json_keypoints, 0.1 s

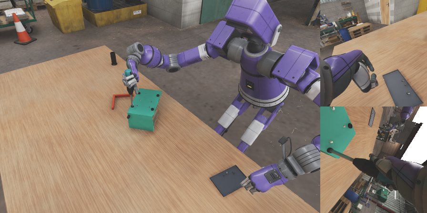R 665 -297 275, 93 8 -36, -12 99 -9, 0, tips 64 96 79, 21 33 80, 5 30 73, -11 24 54. L 510 333 135, -6 -34 -94, -98 19 0, 1, tips 17 -35 107, 18 -59 108, 7 -43 74, -10 -40 66. Base. Camera 1009 461 845, -46 -61 -65, -79 61 0
{"right": {"points": [553.0, -306.1, 317.9, 665.7, -306.5, 275.5, 663.3, -286.8, 273.7], "thumb": [64.1, 96.2, 78.6], "index": [20.8, 33.2, 79.6], "middle": [4.6, 29.9, 72.6], "ring": [-11.4, 23.9, 53.6]}, "left": {"points": [517.9, 373.1, 248.1, 499.7, 334.7, 135.4, 520.6, 330.7, 135.4], "thumb": [17.2, -35.0, 106.8], "index": [18.2, -59.3, 108.3], "middle": [6.6, -43.0, 74.0], "ring": [-9.8, -40.4, 66.1]}, "base": [0.0, 0.0, 0.000]}

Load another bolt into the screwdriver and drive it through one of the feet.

{"right": {"points": [553.3, -305.8, 314.4, 666.5, -306.1, 273.1, 664.0, -286.3, 271.2], "thumb": [64.2, 95.5, 79.6], "index": [21.8, 33.3, 73.3], "middle": [5.1, 31.2, 66.8], "ring": [-11.3, 27.2, 50.8]}, "left": {"points": [518.3, 372.9, 248.0, 499.8, 334.5, 135.3, 521.1, 330.5, 135.3], "thumb": [17.1, -35.0, 106.7], "index": [18.1, -59.2, 108.2], "middle": [6.6, -43.1, 74.2]}}
